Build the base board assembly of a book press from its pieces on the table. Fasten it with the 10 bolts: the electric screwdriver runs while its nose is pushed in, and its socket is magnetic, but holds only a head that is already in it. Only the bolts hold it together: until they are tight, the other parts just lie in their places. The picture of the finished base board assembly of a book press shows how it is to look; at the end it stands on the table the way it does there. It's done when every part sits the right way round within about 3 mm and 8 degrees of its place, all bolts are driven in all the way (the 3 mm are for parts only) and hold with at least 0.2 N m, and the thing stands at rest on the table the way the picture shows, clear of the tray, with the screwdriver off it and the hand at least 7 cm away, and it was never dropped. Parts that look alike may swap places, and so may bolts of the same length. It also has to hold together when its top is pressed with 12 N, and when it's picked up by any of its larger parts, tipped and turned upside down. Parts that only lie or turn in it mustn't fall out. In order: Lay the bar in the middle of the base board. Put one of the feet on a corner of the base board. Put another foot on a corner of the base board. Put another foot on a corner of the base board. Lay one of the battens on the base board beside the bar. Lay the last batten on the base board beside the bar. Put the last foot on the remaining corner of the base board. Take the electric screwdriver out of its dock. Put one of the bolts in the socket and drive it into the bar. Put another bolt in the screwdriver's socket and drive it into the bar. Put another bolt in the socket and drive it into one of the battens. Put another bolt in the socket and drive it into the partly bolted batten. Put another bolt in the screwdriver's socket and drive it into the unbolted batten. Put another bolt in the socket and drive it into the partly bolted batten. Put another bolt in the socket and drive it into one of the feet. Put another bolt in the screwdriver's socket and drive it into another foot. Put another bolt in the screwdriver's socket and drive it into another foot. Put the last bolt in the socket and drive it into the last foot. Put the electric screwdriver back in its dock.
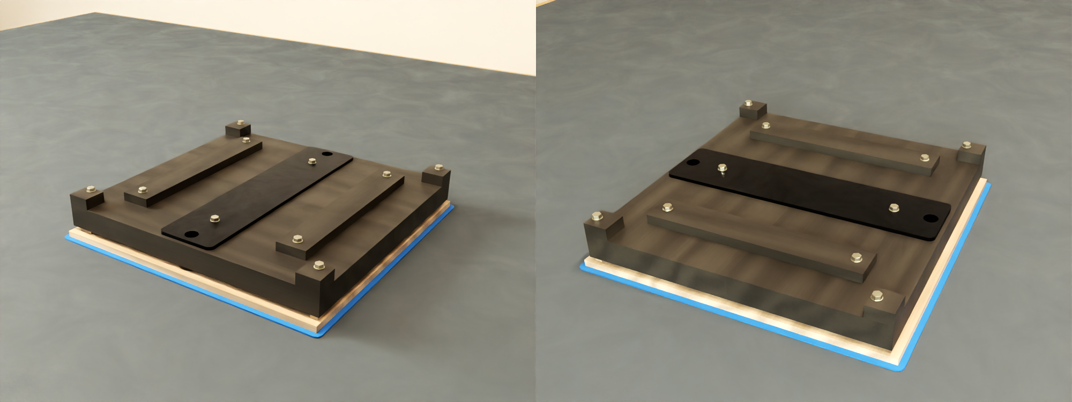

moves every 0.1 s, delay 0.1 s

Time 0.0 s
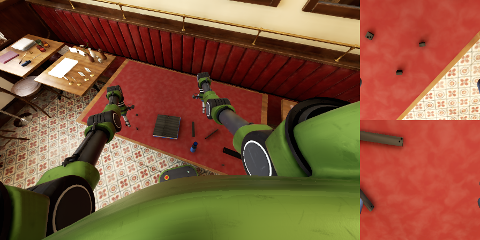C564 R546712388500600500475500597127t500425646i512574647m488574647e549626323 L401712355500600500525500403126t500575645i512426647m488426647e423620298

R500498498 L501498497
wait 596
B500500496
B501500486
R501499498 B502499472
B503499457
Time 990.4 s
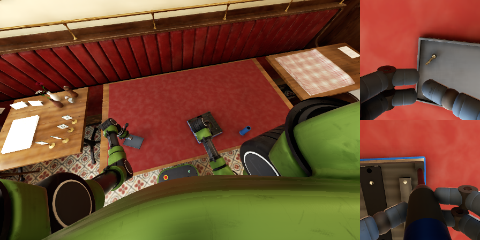C564 R544709322498600498413497451018t500484626i512522630m488515629e565654236 L393736322475597507593526474003t500511630i512491631m488491631e434652253

hold
hold
hold
hold
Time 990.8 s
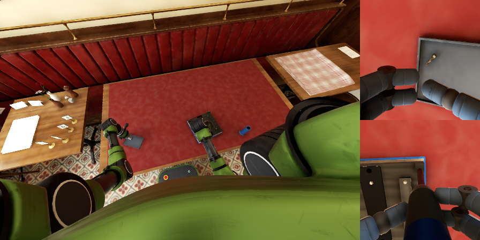C564 R544710322498600498413497451018t500484626i512522630m488515629e565654236 L393736322475597508593526474003t500511630i512491631m488491631e434652253

hold
hold
R501510498
hold
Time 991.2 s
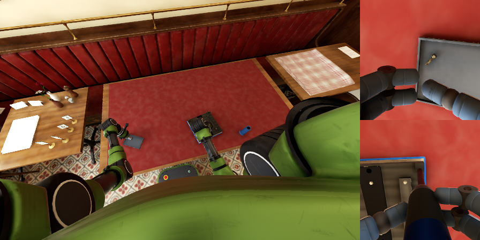C564 R544710322498600498413497451018t500484626i512522630m488515629e565654236 L393736322475597507593526474003t500511630i512491631m488491631e434652253

hold
hold
hold
hold
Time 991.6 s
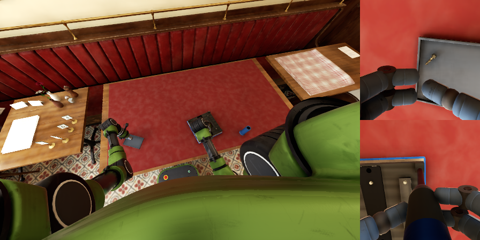C564 R544710322498600498413497450018t500484626i512522630m488515629e565654236 L393736322475597508593526474003t500511630i512491631m488491631e434652253

hold
hold
hold
hold
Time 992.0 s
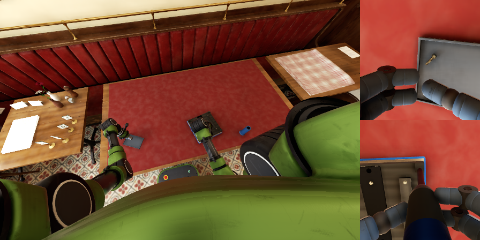C564 R544710322498600498413497451018t500484626i512522630m488515629e565654236 L393736322475597508593526474003t500511630i512491631m488491631e434652253

hold
hold
L502504501499499500500
L503512503499498500500
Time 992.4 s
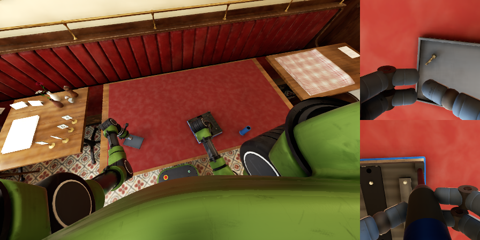C564 R544710322498600498413497451018t500484626i512522630m488515629e565654236 L393736322475597508593526474003t500511630i512491631m488491631e434652253

L503518504499497500500
L503519505500497500500
L502517503
L502514502
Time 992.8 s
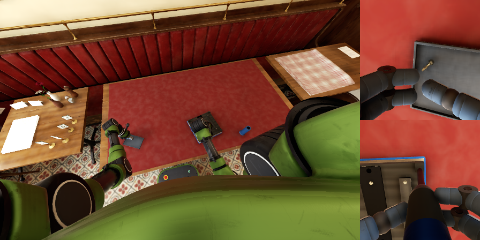C564 R544710322498600498413497451018t500484626i512522630m488515629e565654236 L393740323475597506594526476003t500511630i512491631m488491631e433651255

L501510501
L501507500
L501506500
L501505500
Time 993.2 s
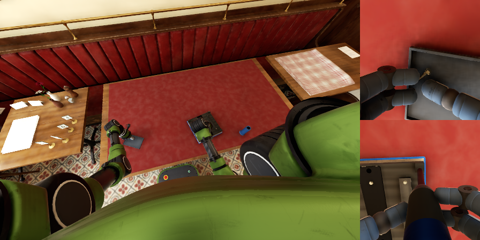C564 R544710322498600498413497451018t500484626i512522630m488515629e565654236 L393744323475597506594525477003t500511630i512491631m488491631e432651257

L501504500t500495500i500505500m500505500
Lt500496501
L500503500t500499501i500502500m500502500
Lt500498499i500503498m500503498
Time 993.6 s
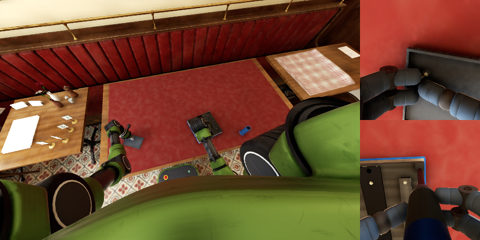C564 R543710322498600498413497451018t500484626i512522630m488515629e565654236 L393745323475597506594525477000t500506628i512494631m488493631e431651258

Lt500492495i500507496m500507496
Lt500487491i500512493m500512493
L500499500t500488491
L501497499t500491494i500508496m500508496
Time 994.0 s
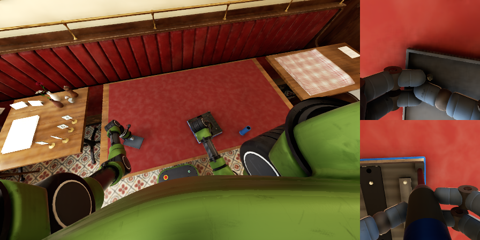C564 R544710322498600498413497451018t500484626i512522630m488515629e565654236 L393746323475597506594525477000t500503627i512497629m488497629e431650258

L501494499t500494496i500506497m500505497
L501490500t500496498i500504498m500504498
L501485500
L501481500i500504498
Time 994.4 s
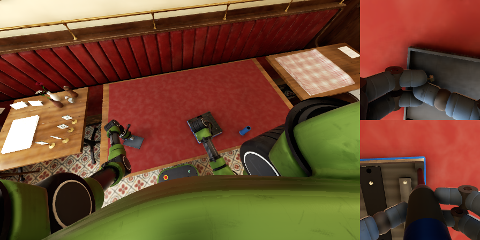C564 R544710322498600498413497451018t500484626i512522630m488515629e565654236 L393744323475597506594525477000t500502627i512498629m488498629e432651257

L501482500m500504498
L501487500
hold
Lt500496498
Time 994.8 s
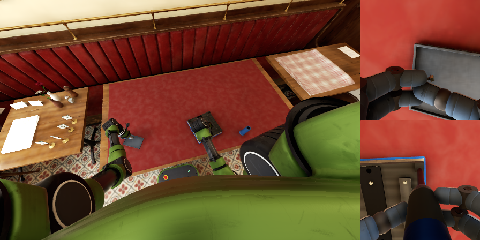C564 R544710322498600498413497451018t500484626i512522630m488515629e565654236 L393739323475597506594526477000t500502627i512498629m488497630e433652255

hold
hold
Li500503498
hold
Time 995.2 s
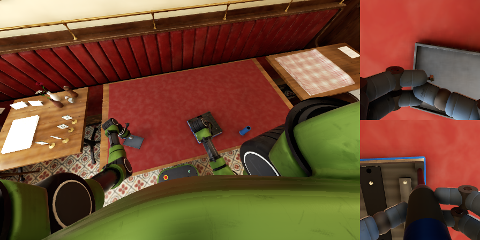C564 R544710322498600498413497451018t500484626i512522630m488515629e565654236 L393739323475597506594525477000t500502627i512498629m488497630e433652255

hold
hold
hold
hold
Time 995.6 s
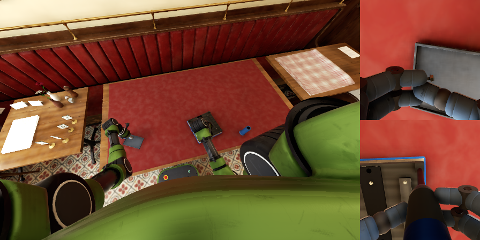C564 R544710322498600498413497451018t500484626i512522630m488515629e565654236 L393739323475597506594525477000t500502627i512498629m488497630e433652255

hold
hold
hold
hold
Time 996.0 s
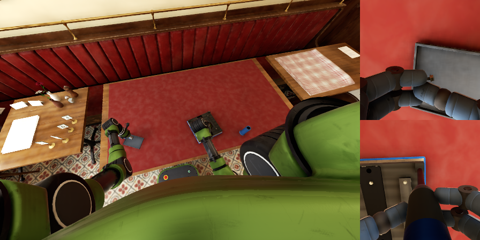C564 R544710322498600498413497451018t500484626i512522630m488515629e565654236 L393739323475597506594525477000t500502627i512498629m488497630e433652255

hold
hold
hold
hold
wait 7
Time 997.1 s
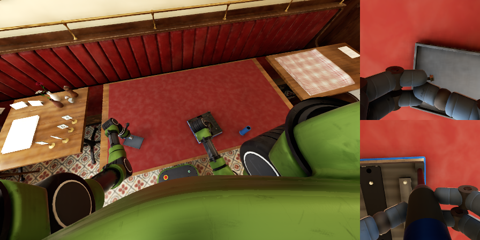C564 R544710322498600498413497451018t500484626i512522630m488515629e565654236 L393739323475597506594525477000t500502627i512498629m488497630e433652255

R501507498
R501504498
R501500498
R501496498
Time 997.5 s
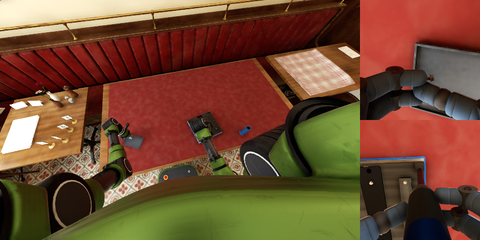C564 R544710322498600498413497451018t500484626i512522630m488515629e565654236 L393739323475597506594525477000t500502627i512498629m488497630e433652254

R501491498m500490494
R501488498
R501483498i500483492
R500476499t500514491 L500499499
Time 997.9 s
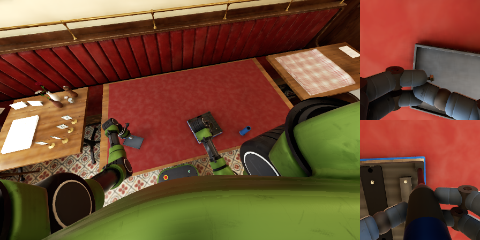C564 R544707321498600498413497451018t500484626i512522631m488515629e565654235 L393738322475597506594525477000t500502627i512498629m488497630e433652254

R500474499t500514492m500491494
R500474499i500483493
R500478499
Ri500484493
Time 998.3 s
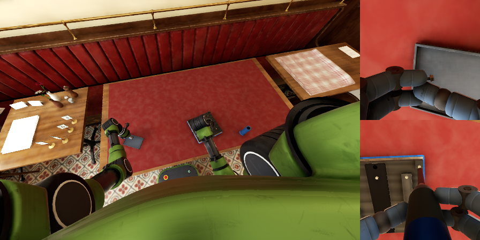C564 R544700321498600498413497451018t500484626i512522631m488515630e565654235 L393738323475597506594525477000t500502627i512498629m488497630e433652254

Rt500513492
hold
hold
Rt500513493m500492495
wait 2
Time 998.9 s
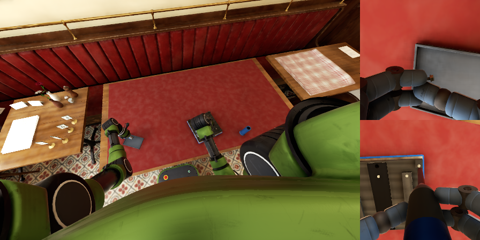C564 R543698321498600498413497451018t500484627i512522631m488515630e565654236 L393738323475597506594525477000t500502627i512498629m488497630e433652254

hold
hold
Rt500512493
Ri500485494
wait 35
R501498499
R506493500500502500500
R514485502500505500500m500492494
R530482505500510500500
R546482508501515500500
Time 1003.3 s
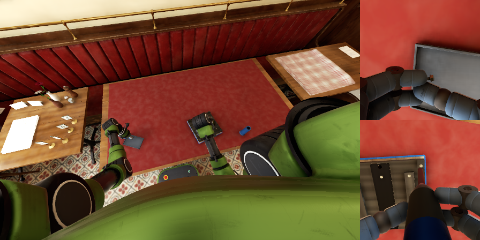C564 R546695322498600498412497453018t500484627i512522631m488515630e564654236 L393739323475597506594525477000t500502627i512498629m488497630e433652254

R560486510501519500500
R567488511500521499500
R570490511500522499500
R571491511500522499500
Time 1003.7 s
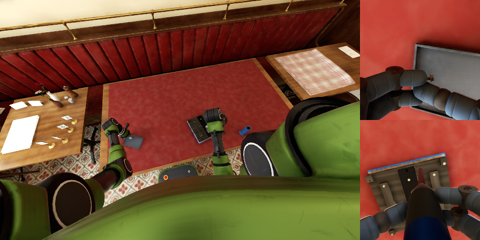C564 R565691326497600499404497474018t500484627i512522631m488515630e557655238 L393738323475597506594525477000t500502627i512498629m488497630e433652254

R571492511500522499500
R571492511500522499500
R570492511500522499500
R570493511500523499500
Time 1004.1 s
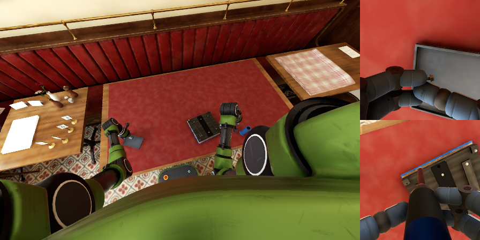C564 R587689330497600500400497497018t500484627i512522631m488515630e554656248 L393738323475597506594525477000t500502627i512498629m488497630e433652254

R571493511500523499500
R572493511500523498500
R572493511500522498500
R571493511500522499500
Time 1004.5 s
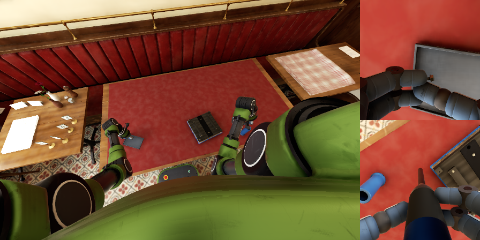C564 R608687334497600500402497521018t500484627i512522631m488515630e558656262 L393738322475597506594525477000t500502627i512498629m488497630e433652254

R570493511500522499500
R569493512500522499500
R562493510500520499500
R552493508500516499500
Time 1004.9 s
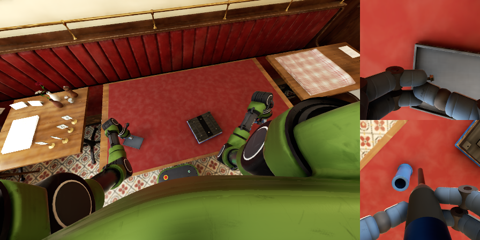C564 R627686337497600501408497540018t500484627i512522631m488515630e566654273 L393738322475597506594526477000t500502627i512498629m488497630e433652253

R536494505500511499500
hold
hold
hold
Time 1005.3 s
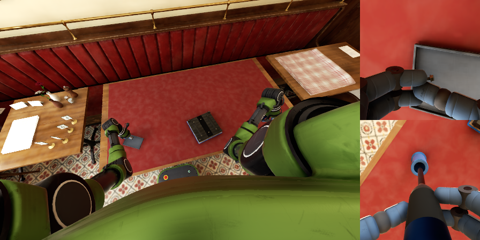C564 R638685339498600501414498551018t500484627i512522631m488515630e574651281 L393738322475597506594526477000t500502627i512498629m488497630e432652253

hold
hold
hold
hold
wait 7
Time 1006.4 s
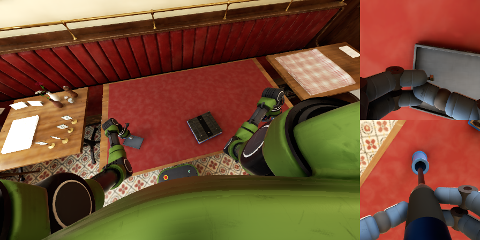C564 R638684340498600501414498551018t500484627i512522631m488515630e574651281 L393738322475597506594526477000t500502627i512498629m488497630e433652253

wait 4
R499505498m500493495
R498514497
R497526497
R498536498
R498543498
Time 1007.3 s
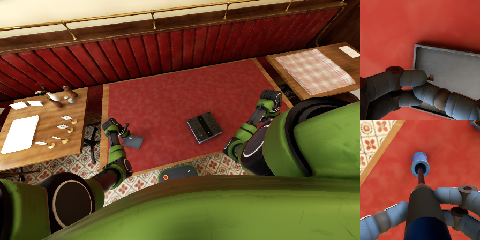C564 R638689339498600501414498551018t500484627i512522631m488515630e573651280 L393738322475597506594526477000t500502627i512498629m488497630e433652253

R499547498
R499546498
R499542498
R499534499
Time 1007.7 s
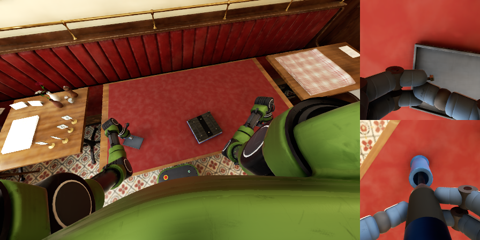C564 R638704339498600501414498551018t500484627i512522631m488515630e572652279 L393738322475597506594526477000t500502627i512498629m488497630e433652253

R499525499
R499517499
R500512499
R500510499
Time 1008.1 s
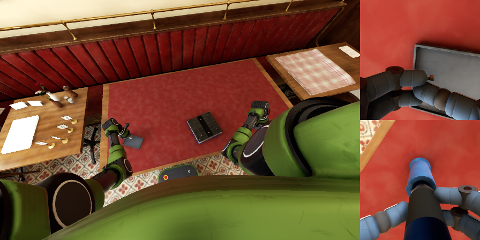C564 R638713339498600501414498551018t500484627i512522631m488515630e572652278 L393738322475597506594526477000t500502627i512498629m488497630e433652253

R500509499
R500507499
hold
hold
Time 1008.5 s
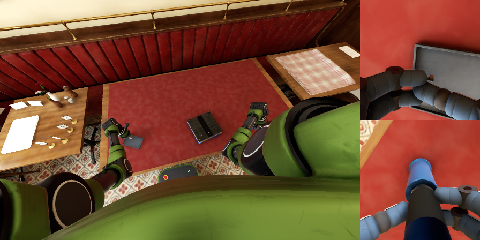C564 R638716339498600501414498551018t500484627i512522631m488515630e572652279 L393738322475597506594526477000t500502627i512498629m488497630e433652253

Rt500511494i500486494
Rt500506497i500493497m500496498
Rt500499500i500499500m500500501
Rt500498500i500501500m500502500
Rt500497500i500502500m500503500
Rt500497500i500504500m500505500
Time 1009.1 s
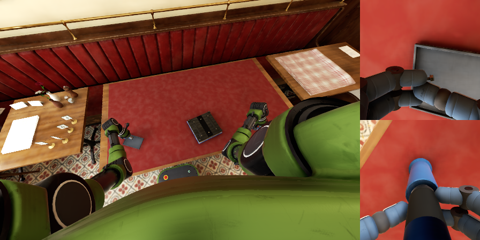C564 R638716339498600501414498551020t500482627i512523631m488515630e572652279 L393738322475597506594526477000t500502627i512498629m488497630e433652253

Rt500491501i500509500m500514500
Rt500485506i500515506m500523505
Rt500486506i500510505m500526505
Ri500504502m500527505
